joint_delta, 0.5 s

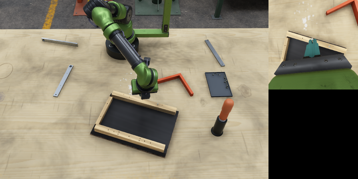R joints 22 50 55 86 -63 108 -4, 379 91 104, -44 -4 -90, -11 99 1, 2. Camera 1101 52 983, -64 1 -77, 1 100 0

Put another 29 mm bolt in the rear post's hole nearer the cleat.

R560581428387542621510498
